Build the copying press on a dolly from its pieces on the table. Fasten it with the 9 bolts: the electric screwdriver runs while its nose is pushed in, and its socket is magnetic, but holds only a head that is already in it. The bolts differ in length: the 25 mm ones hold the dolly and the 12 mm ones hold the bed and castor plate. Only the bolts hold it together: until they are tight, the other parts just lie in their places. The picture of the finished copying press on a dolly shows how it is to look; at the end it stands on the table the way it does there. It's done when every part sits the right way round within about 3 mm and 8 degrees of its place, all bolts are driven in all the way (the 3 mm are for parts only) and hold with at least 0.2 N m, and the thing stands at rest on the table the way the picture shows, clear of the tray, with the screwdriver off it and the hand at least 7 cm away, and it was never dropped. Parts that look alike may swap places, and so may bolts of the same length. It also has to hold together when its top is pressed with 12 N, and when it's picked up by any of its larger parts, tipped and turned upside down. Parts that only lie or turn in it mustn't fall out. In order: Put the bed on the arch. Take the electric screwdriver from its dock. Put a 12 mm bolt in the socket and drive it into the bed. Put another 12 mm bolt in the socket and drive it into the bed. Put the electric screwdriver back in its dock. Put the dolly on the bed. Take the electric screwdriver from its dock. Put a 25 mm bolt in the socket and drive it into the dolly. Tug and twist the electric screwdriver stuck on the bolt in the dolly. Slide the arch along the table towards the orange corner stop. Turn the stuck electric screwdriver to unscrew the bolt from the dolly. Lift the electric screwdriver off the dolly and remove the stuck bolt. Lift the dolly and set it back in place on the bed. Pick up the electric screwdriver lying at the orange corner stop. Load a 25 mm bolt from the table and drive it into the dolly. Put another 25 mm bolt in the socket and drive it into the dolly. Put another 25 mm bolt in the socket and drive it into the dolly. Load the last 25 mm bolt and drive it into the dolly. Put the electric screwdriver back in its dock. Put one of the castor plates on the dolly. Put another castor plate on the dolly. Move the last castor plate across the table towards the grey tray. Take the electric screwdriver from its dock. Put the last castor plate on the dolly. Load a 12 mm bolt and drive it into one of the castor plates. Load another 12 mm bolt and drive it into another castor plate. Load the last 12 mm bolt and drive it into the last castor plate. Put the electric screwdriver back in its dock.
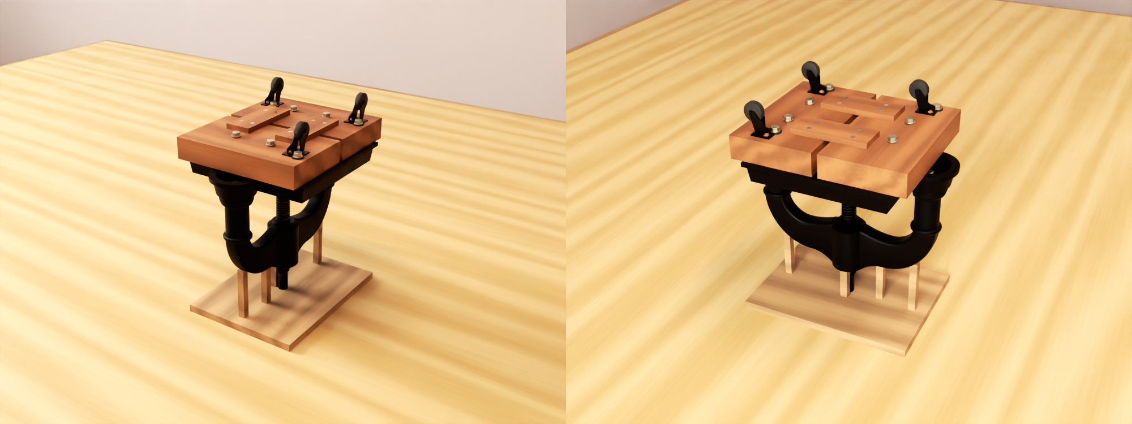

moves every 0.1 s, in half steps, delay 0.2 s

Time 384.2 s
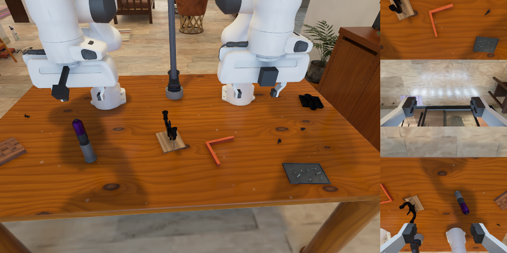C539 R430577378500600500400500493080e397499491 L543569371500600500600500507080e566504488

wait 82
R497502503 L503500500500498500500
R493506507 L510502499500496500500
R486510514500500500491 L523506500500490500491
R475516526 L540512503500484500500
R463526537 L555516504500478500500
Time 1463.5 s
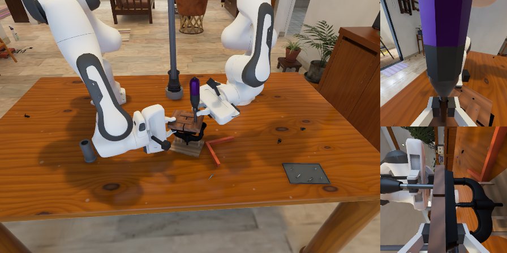C539 R488629418589500546500600500034e404527445 L506613416413516453452495588011e565501496

hold
hold
hold
hold
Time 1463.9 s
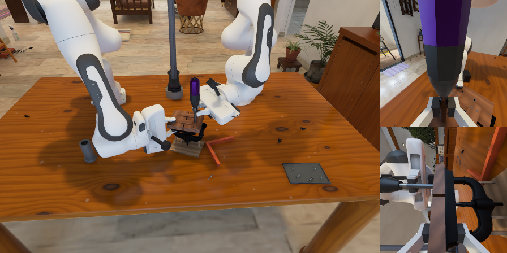C539 R488629418589500546500600500034e403528445 L506613415413515453452495588010e565501496

hold
hold
hold
hold
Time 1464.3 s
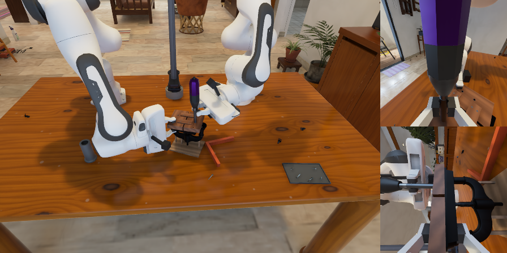C539 R488629418589500546500600499034e403528445 L506613416413515453452495588011e565501496

hold
hold
hold
hold
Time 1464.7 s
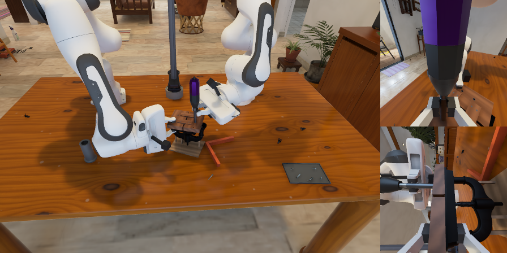C539 R488629418589500546500600500034e403528445 L506613415413515453452495587011e565501496

hold
hold
hold
hold
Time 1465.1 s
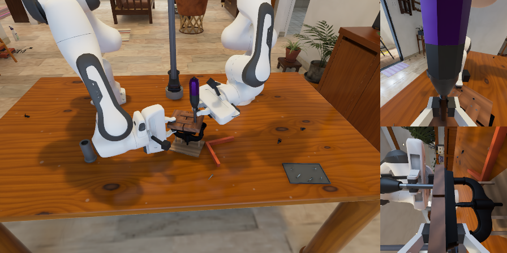C539 R488629418589500545500600500034e404527445 L506613416413516453452495588011e565501496

hold
hold
hold
hold
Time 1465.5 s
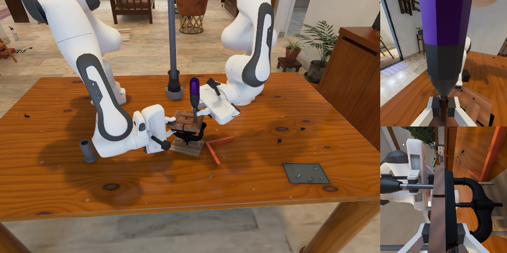C539 R488629418589500545500600500034e403528445 L506613416413516454453494588010e565501496

L490498501499500501515
L490498501499502501500
hold
hold
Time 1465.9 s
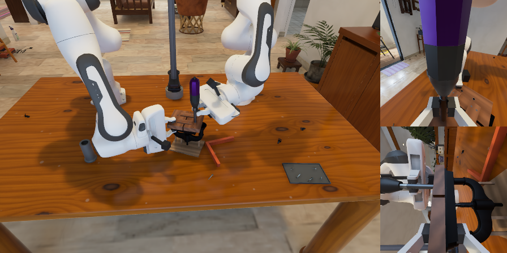C539 R488629418589500545500600500034e404528445 L505613416413515454453495588022e565501496

L500500500499502501500
L500502500499512501500
L500502500501524501500
L500500500501538501500
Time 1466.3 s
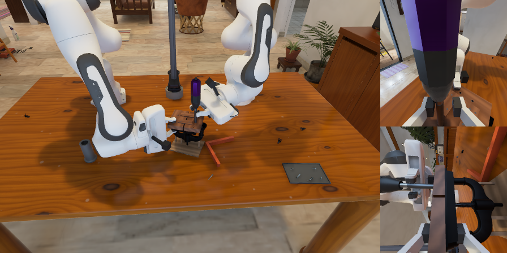C539 R488629418589500546500600500034e404528445 L505613416412514455454495589025e565501495

L499498501500548503500
L499500504500552503500
L500500503501554501500
L500500503501554501500
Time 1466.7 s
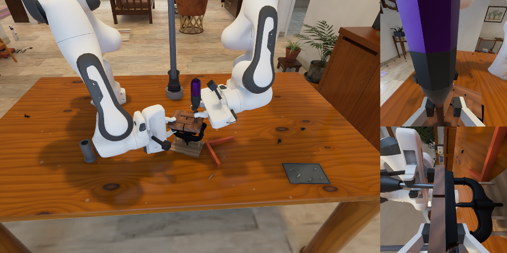C539 R488629418589500546500600500033e404528445 L504613417402513488487494599025e567505486

L500500503500554503500
L500500503501554504500
L500500503503554503500
L501500501501554501500
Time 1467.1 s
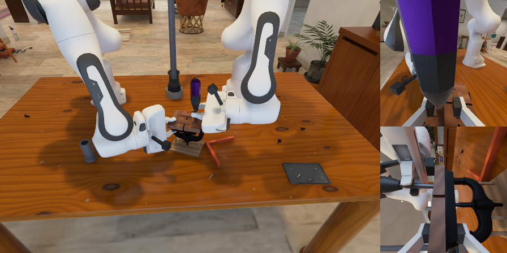C539 R488629418589500546500600500034e404527445 L504613417403512523522494597025e569509477

L501500501501554501500
L500500503503552503500
L500500503501552504500
L503500503500554503500
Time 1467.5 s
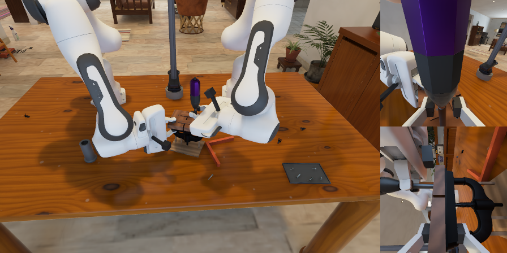C539 R488629418589500546500600500034e404527445 L505613418423510563562492578025e568520463

L503500500501552501500
L500498500501542501500
L499500501501530501500
L499500501501516501500
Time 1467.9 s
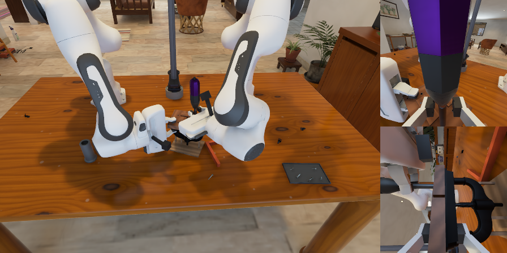C539 R488629418589500546500600500034e404528445 L506613418448509585584492553025e565529455

L499500501501506501474
hold
hold
hold
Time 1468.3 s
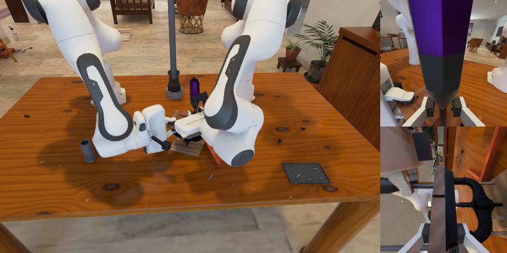C539 R488629418589500546500600500034e404528445 L506612418457508590590493544018e563533452

L499500499500498500500
L499500499500492500500
L500500497499484501500
L499500496499472501500
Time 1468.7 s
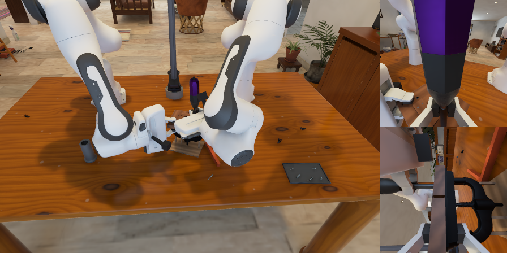C539 R488629418589501545499600500033e404527445 L505612418457508590589492544011e563533452

L499500496499466499500e509464525
L500500497499464499500
L500500497499466499500
L500498497499464499500
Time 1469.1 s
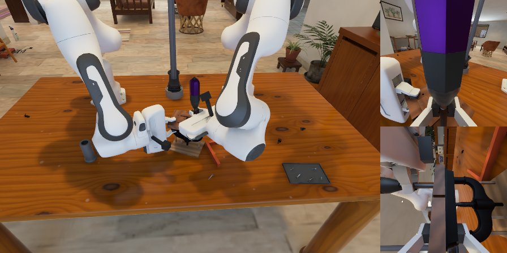C539 R488629418589500545500600500033e404527445 L505613418439507579579492561011e565529456

L497498497499464499500
L499498496500462500500
L500498497499464499500
L500498500500466497500
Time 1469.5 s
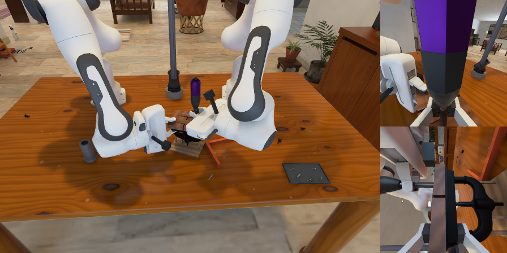C539 R488629418589500545500600500033e404528445 L504613417418507557557493582011e568520463

L501498499500464497500
L501498499500462500500
L501498499500462500500
L501498499501464499500
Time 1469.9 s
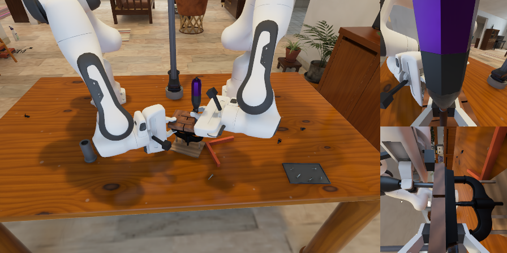C539 R489629418589501546499600499033e404527445 L504613417408508538537493592010e569516468

L501498499500464497500
L501498499499464499500
L501498501500466500500
L501500501500464500500
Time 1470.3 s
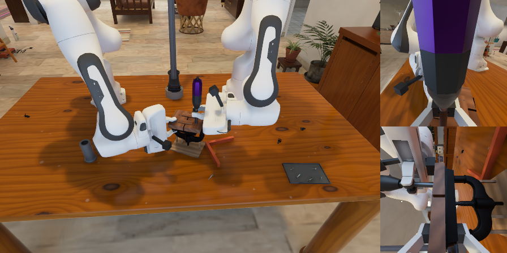C539 R489629418589501546500600499033e404527445 L504612416401508508508493599010e569509477

L503500500500462500500
L501500501501464499500
L501500501501464499500
L501500501500462500500
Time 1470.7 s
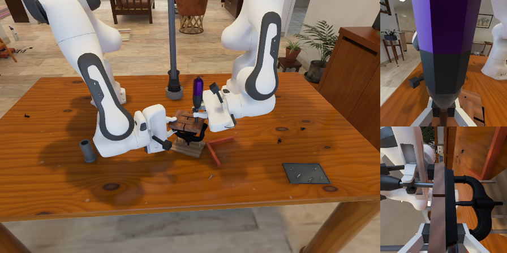C539 R489629419589501546500600499034e404527445 L505612415401508485485493599010e568506483

L503500503501466499500
L501500504501472499500
L501502504500478500500
L501502504
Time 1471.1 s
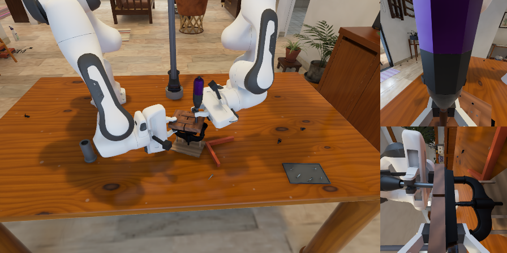C539 R489629419589500546500600499034e404528445 L505612414409508460460493591010e566503489

hold
hold
L500500506501500499500
hold
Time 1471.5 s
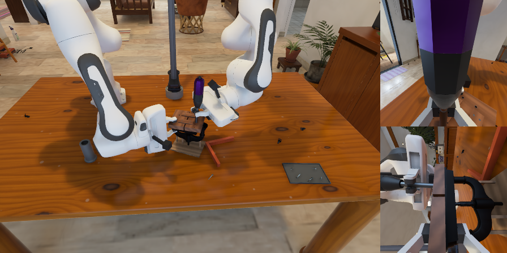C539 R489629419589500546500600499034e404528445 L505612414412507454453493588010e565503491

hold
hold
hold
hold
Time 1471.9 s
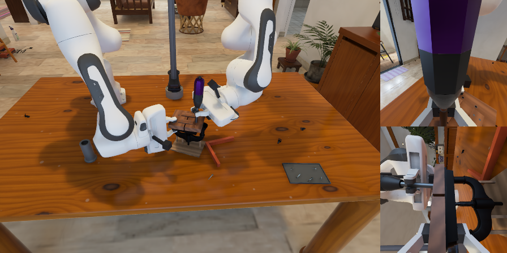C539 R489629419589500546500600499034e404528445 L505612414411508454454493588010e565503491

hold
hold
hold
hold
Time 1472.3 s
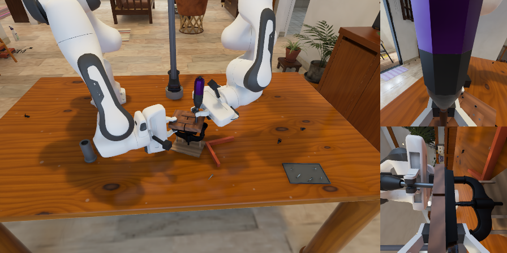C539 R489629419589500546500600499034e404528445 L505612414412508454453493588010e565503492

hold
hold
hold
hold
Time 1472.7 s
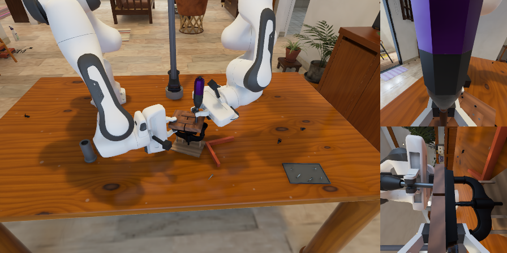C539 R489629419589500546500600499034e404528445 L505612414412508454453493588010e565503492

hold
hold
hold
hold
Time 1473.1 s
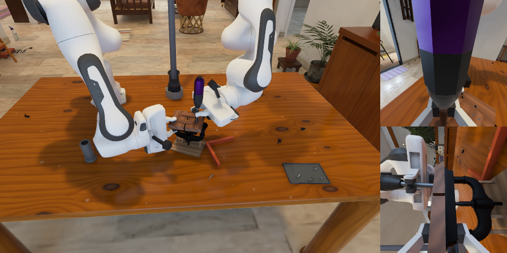C539 R489629419589500546500600499034e404528445 L505612414412508454453493588010e565503492

hold
hold
hold
hold
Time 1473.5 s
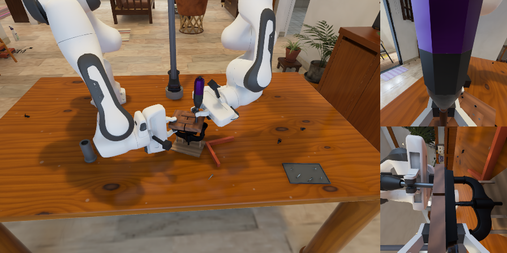C539 R489629419589500546500600499034e404528445 L505612415412508454453492588010e565503492

hold
hold
hold
hold
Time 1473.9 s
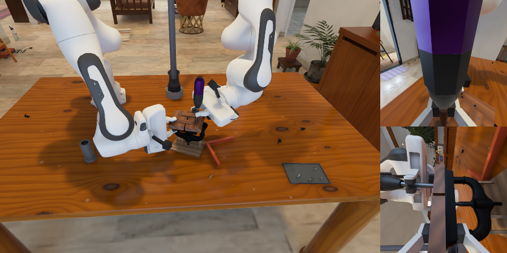C539 R489629419589500546500600499033e404527445 L505613414412508453453493588010e565503492

hold
hold
hold
hold
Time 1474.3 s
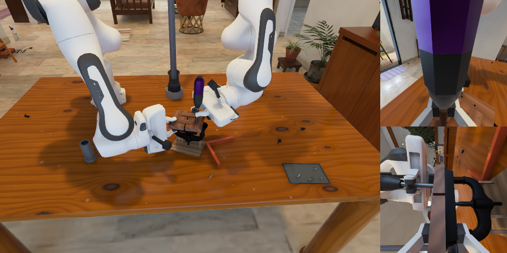C539 R489629419589500546500600499034e404528445 L505612414412508454453493588010e565503492

hold
hold
hold
hold
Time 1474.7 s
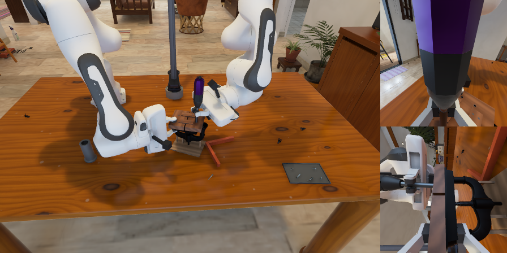C539 R489629419589500546500600499033e404528445 L505612415411508454454492588010e565503492

hold
hold
hold
hold
